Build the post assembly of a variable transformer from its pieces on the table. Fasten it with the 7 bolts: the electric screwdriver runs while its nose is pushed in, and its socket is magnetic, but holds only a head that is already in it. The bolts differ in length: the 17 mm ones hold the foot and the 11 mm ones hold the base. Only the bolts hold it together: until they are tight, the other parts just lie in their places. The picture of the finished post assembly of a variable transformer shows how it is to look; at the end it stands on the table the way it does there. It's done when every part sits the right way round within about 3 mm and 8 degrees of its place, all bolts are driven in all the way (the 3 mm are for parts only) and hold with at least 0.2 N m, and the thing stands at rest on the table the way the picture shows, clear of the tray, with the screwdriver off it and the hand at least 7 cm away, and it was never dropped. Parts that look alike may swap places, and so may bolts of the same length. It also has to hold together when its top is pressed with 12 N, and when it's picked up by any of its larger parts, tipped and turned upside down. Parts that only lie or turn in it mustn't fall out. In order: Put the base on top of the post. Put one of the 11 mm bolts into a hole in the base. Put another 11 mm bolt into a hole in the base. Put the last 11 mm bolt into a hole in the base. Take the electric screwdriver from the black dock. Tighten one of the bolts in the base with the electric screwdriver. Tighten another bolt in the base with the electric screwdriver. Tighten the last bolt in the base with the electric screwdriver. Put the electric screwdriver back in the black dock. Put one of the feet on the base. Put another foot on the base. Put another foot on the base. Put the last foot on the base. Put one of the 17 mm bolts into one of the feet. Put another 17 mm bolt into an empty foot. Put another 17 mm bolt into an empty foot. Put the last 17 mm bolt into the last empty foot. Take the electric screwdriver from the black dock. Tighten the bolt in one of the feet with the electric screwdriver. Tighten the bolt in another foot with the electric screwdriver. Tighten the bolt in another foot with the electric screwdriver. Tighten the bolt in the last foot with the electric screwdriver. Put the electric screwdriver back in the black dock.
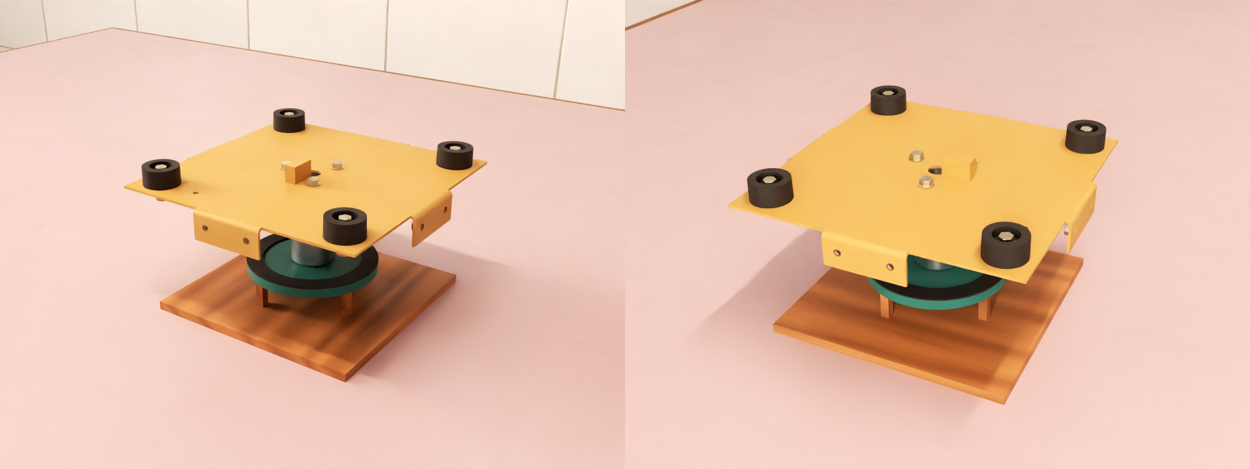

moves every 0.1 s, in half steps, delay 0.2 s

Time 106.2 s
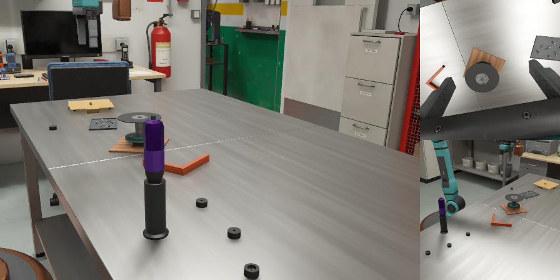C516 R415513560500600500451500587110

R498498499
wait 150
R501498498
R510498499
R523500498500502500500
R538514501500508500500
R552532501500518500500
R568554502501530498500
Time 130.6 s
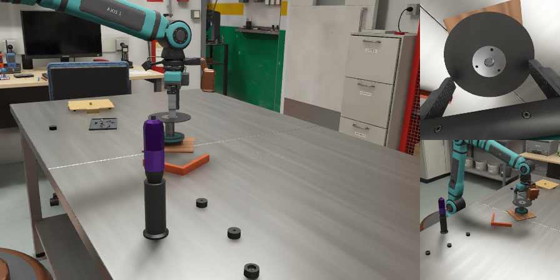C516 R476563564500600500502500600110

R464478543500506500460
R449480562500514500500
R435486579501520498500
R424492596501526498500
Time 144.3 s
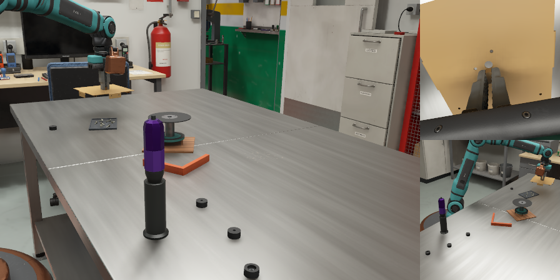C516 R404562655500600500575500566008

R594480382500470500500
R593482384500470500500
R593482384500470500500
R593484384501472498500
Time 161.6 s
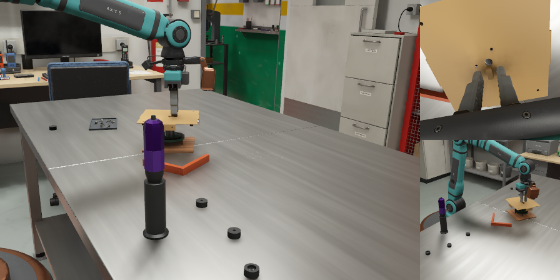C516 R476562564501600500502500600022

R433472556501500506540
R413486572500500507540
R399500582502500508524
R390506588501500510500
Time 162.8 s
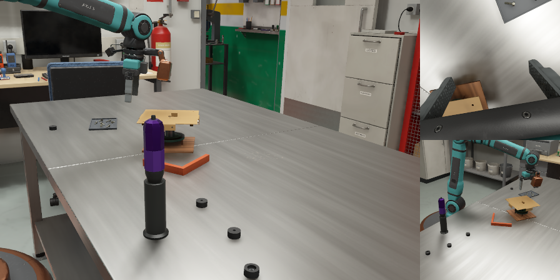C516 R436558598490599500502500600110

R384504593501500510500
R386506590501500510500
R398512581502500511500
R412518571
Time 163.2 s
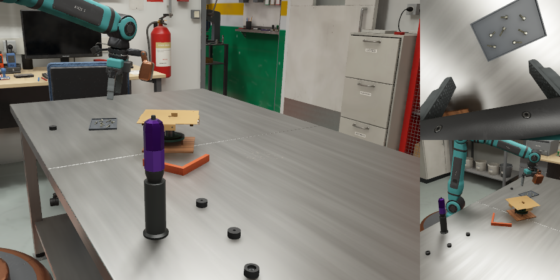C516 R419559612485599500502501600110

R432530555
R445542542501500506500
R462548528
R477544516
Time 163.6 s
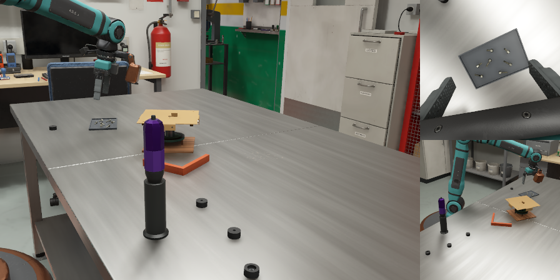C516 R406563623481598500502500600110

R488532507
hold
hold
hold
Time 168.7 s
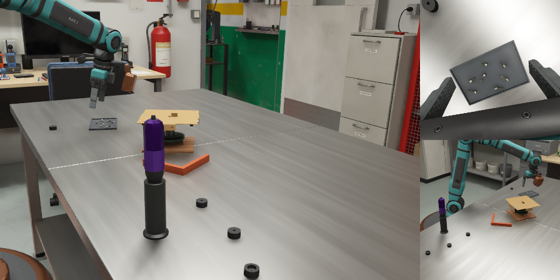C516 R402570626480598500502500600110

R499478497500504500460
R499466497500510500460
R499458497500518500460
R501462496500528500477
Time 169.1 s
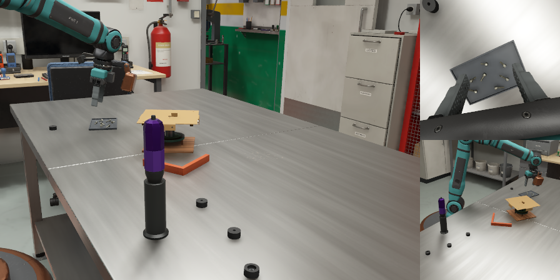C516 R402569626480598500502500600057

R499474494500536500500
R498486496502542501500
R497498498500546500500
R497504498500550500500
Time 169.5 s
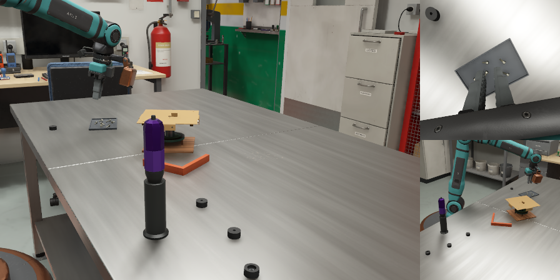C516 R402564626480598503514500599014

R497508498500550500500
R498510496500552500500
R498510499501552498500
R498510499501552498500
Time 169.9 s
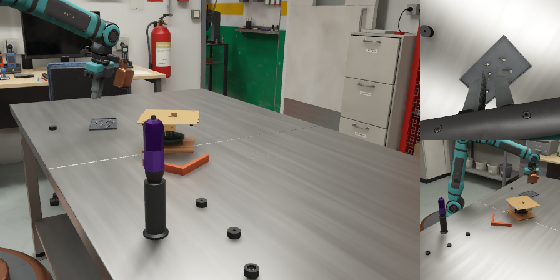C516 R401565626481598507538501592014

R498510499501552498500
R499508497500552500500
R499508497500552500500
R499510497500552500500
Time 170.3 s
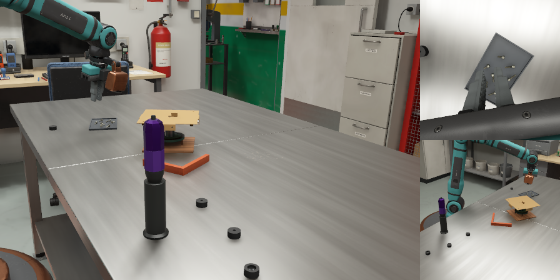C516 R401567626484598513562500578014

R498510496500552500500
R498508496502550501500
R498508496502550501500
R499508494500552500500
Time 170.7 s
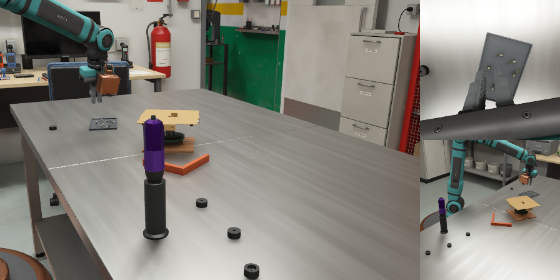C516 R401568626488598516581500559014

R501510496501552498500
R501508496500552500500
R501510496501552498500
R501512496500552500500
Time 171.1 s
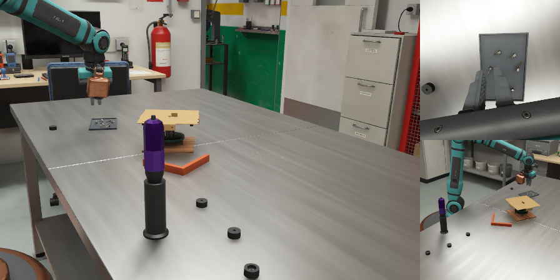C516 R401570625493598519594500535014

R499514494500552500500
R499518494500548500500
R496522495500546500500
R496534495500540500500
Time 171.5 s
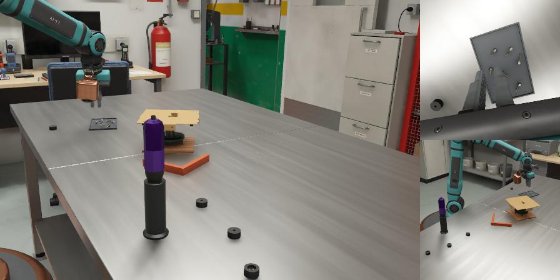C516 R401572625498598520600500508014

R496546495500534500500
R498550496500524500500
R499546497
R499532497
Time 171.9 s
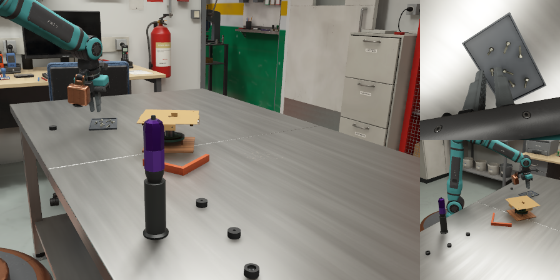C516 R401577625503598520599500485014

R499518497
R499506497
hold
hold
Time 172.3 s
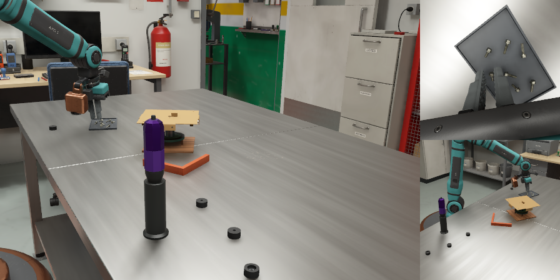C516 R401583625504598520598500479014

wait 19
R499500497
R501506498
R500510500
R500512500
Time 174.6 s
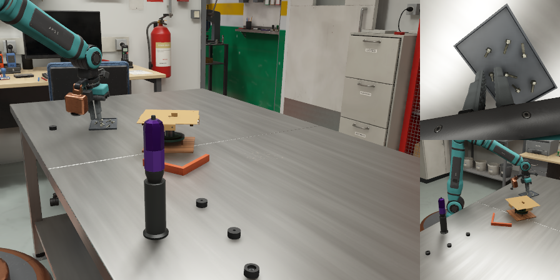C516 R401584624504598520598500480014

R500512500
R499510497
R501508498
R502506497
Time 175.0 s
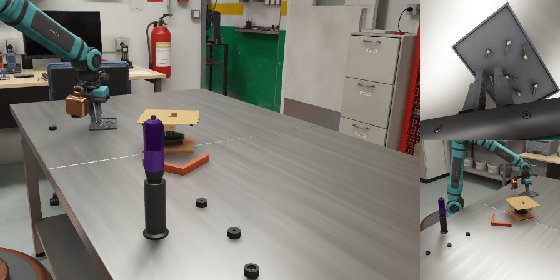C516 R401586625504598520598500480014

R501506498
hold
R499502497
R499498497
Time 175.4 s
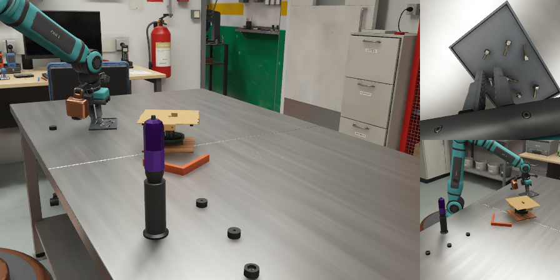C516 R401587625504598520598500479014

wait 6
R498498499500500500486
hold
hold
hold
hold
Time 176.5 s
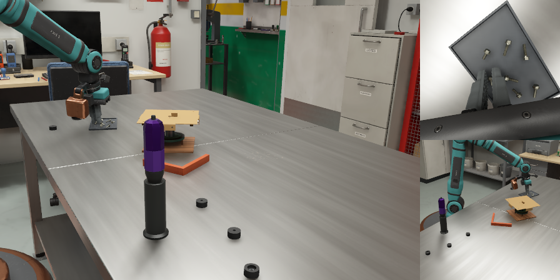C516 R401587625504598520598500480008

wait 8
R499496497
R499492497501496498500
R501488498501490498500
R499482497500482500500
R498478499502472501500
R498476499502464501500
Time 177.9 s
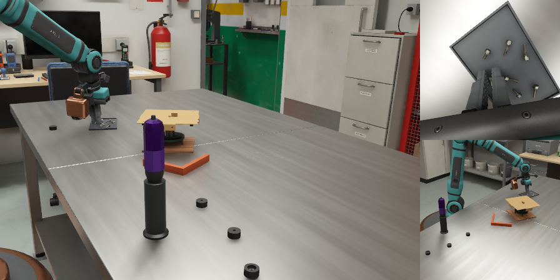C516 R401587625504598520598500481008

R499478497500456500500
R498484496500452500500
R498490496500448500500
R497494498500446500500
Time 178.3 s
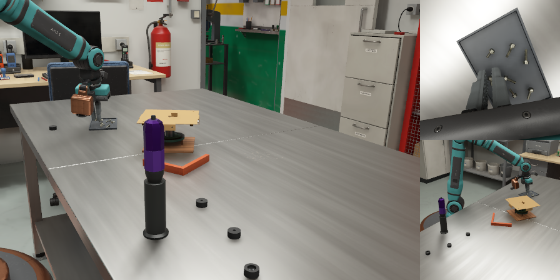C516 R401584625500598521600500497008

R497496498500446500500
R497496498500446500500
R497498498500446500500
R498498496500446500500
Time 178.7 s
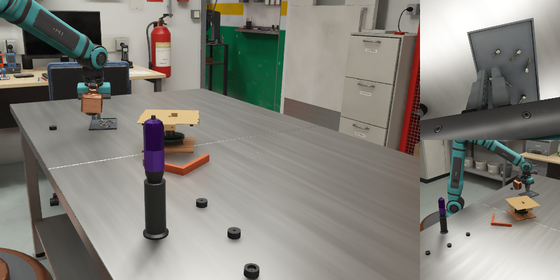C516 R401583625495598520597500525008

R498498496502446501500
R499498494500446500500
R499498494500446500500
R498496496500446500500
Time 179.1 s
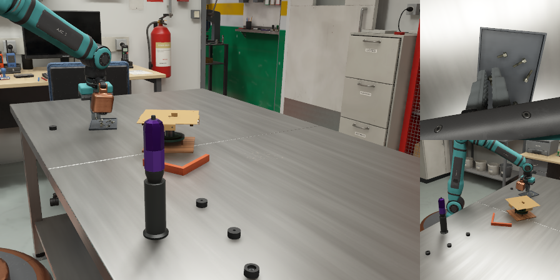C516 R400583624490598517586500551008

R498496496500446500500
R499496494502444501500
R499498494500444500500
R499498494500446500500
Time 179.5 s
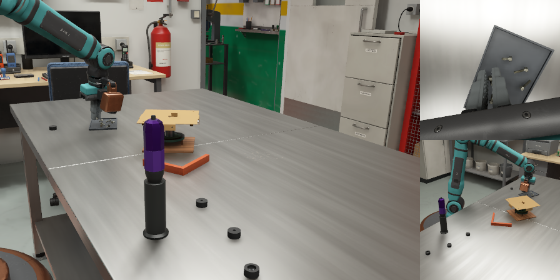C516 R400583624485598514568500573008

R499498494500446500500
R499496494500446500500
R500496493502446501500
R500496493500446500500
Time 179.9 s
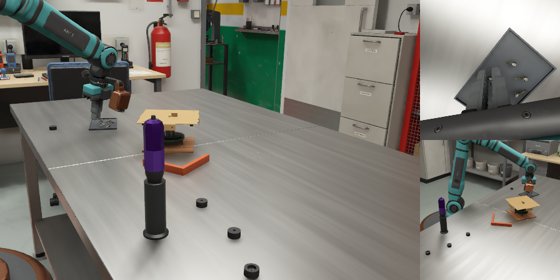C516 R400583623482598509544500590008

R499500494500446500500
R499504494500446500500
R498510496500450500500
R499512494500456500500
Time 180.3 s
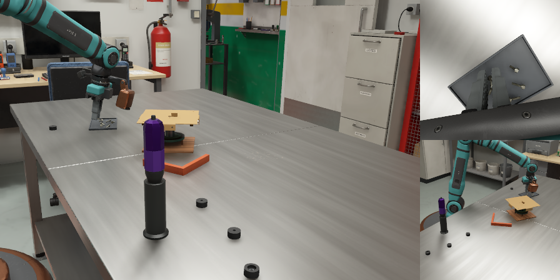C516 R400583623480598503517500599008

R499512494500464500500
R499510494500472500500
R499506497500480500500
hold
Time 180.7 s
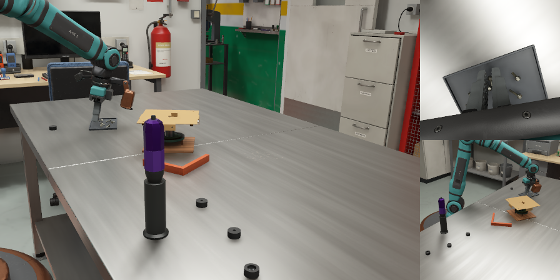C516 R400585622480598498492500600008

R499500497
hold
hold
hold
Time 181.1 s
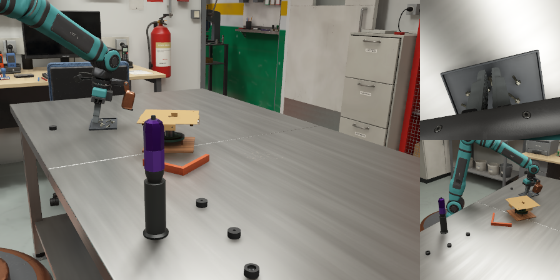C516 R400586622480598496484500599008

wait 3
R498500499
R500502500
R500506500
R501506498
hold
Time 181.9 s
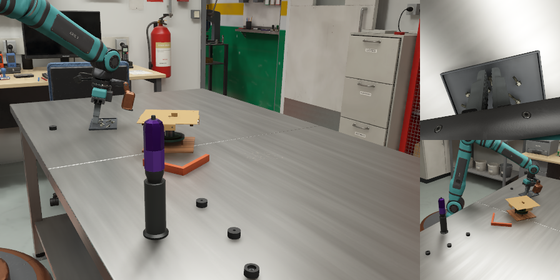C516 R400587622480598496483501599008

hold
R499498497
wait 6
R499498497500498500514
R499498497502498501506
hold
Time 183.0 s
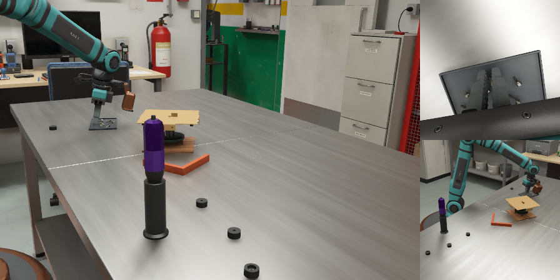C516 R400587622480598496483500599008

hold
hold
hold
hold
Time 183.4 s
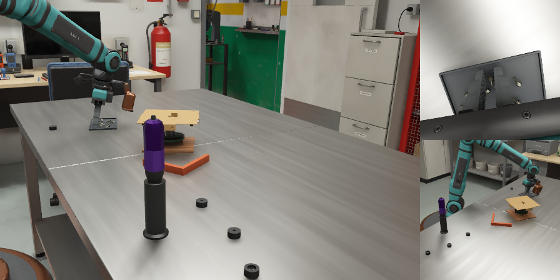C516 R400587622479598497483500598014

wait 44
R498496499
R498488499
R498478499
R500464500499500497500
R500454500
R501454503501496491500
R504458505504492483500
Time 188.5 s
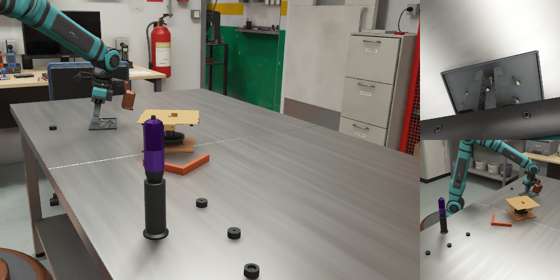C516 R400585622480598497483500598014

R505468511507486476500
R508476513510480468500
R507486514510478463500
R506490516512476460500
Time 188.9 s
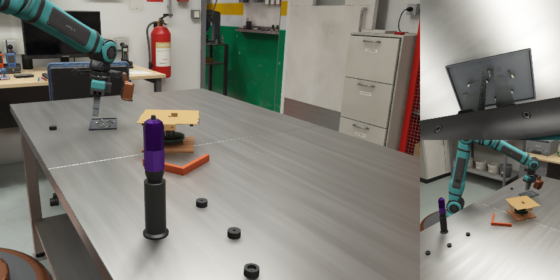C516 R401579623486599497479500598014

R506494516513476458500
R508496517516474458500
R508496517516474458500
R508494517519474457500
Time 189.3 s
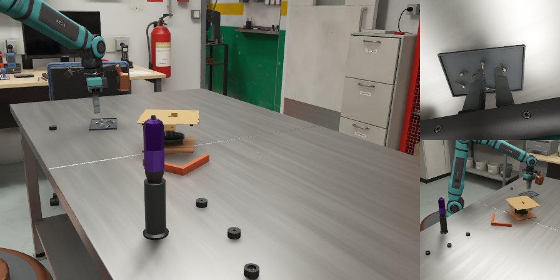C516 R402578626506600502468500595014

R508494517521476458500
R508494517522476460500
R506496516523476462500
R504498515522476464500
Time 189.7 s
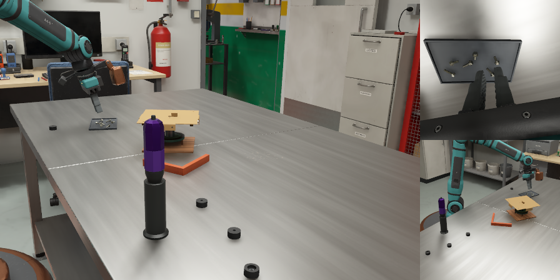C516 R403577629527596513455500589014

R504508515520478470500
R503518514517482475500
R502526511513488485500
R502530508
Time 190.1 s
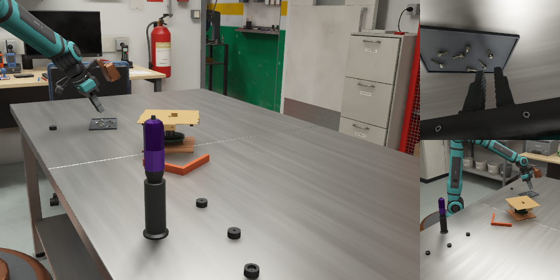C516 R404578631542587527445500583014

R501524503
hold
R501504498501500498500
hold
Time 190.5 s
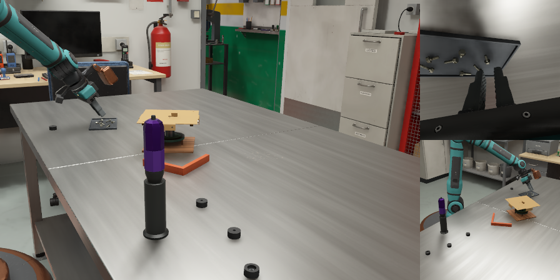C516 R405582633546582534441500580014

R499498497
hold
hold
hold
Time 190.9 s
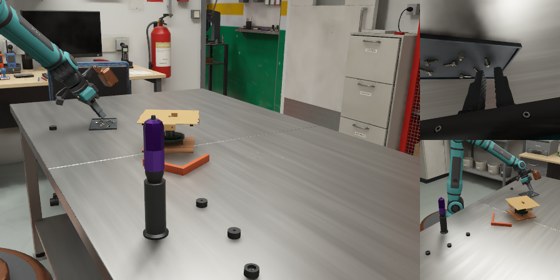C516 R405583633546582534440500580014

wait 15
R501498498
R501504498
R501508498
R501512498
R499512497
R499512497
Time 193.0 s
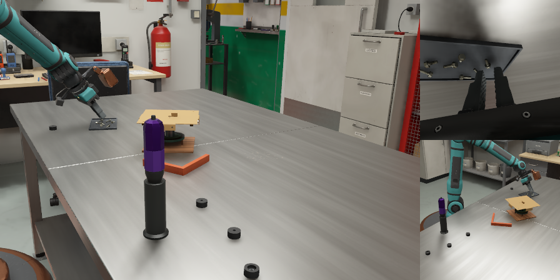C516 R405584633546582534441500580014

R499510497
R499506497
R499506497
R499504497
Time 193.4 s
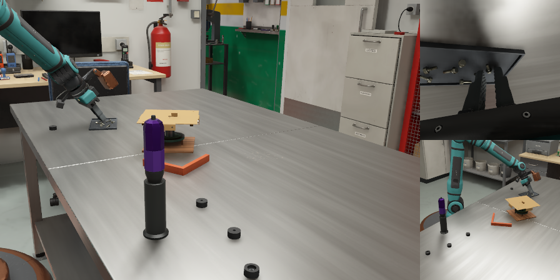C516 R405586633546582534441500580014

hold
R499498497
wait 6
R500498500500500500486
hold
hold
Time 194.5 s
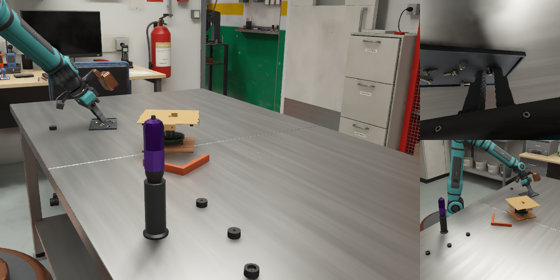C516 R405586633546582534441500580014

hold
R499498497
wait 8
R499494497500502500500
R499486497500506500500
R499478497500512500500
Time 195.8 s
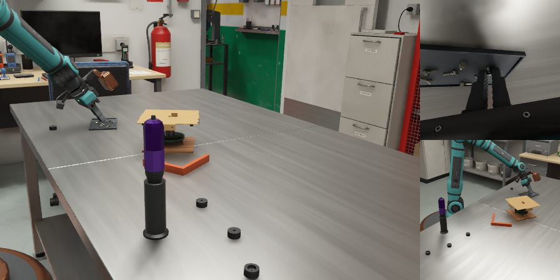C516 R405586633546582534441500580008

R499472497500520500500
R501476496500530500500
R502482497500538500500
R502488497500546500500
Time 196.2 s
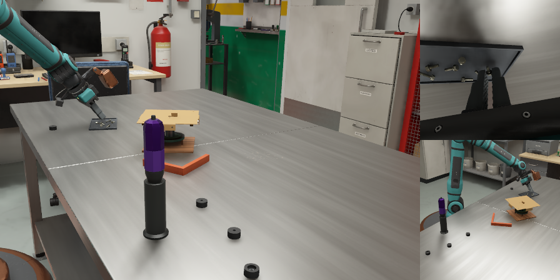C516 R405584633548582531446500584008

R502494497500550500500
R501496496500552500500
R501496496499554497500
R499498494498554499500
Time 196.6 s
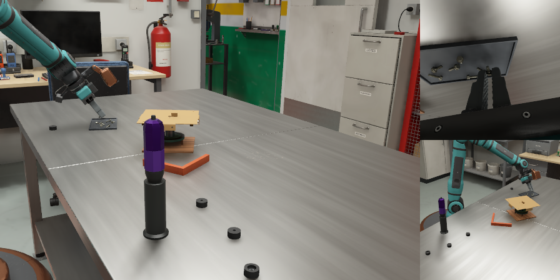C516 R405582633554582519467499594008

R498496496498552499500
R498502496500548500500
R501506496500542500500
R501512496500534500500
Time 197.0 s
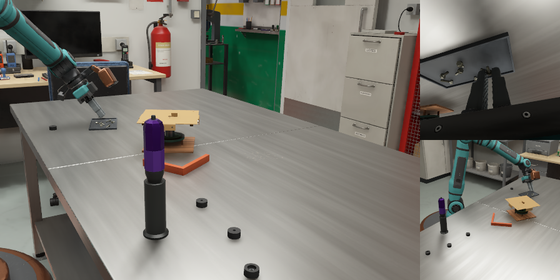C516 R405583632557582503494500600008

R501516496500526500500
R499512497500518500500
hold
hold
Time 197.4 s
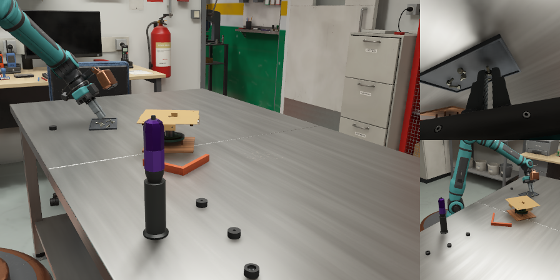C516 R405585632557582493512500599008

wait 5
R499498497
R499500497
R499504497
R499506497
R499506497
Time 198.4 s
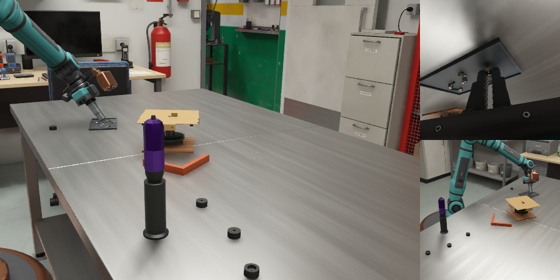C516 R405586632557582491515500599008

hold
hold
R499496497
hold
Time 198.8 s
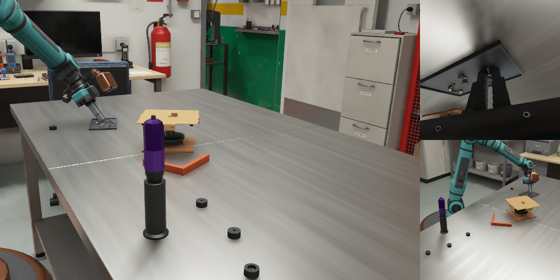C516 R405586632557582491515500599008

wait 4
R498498499
R498498499500500500514
R498498499500500500506
hold
hold
hold
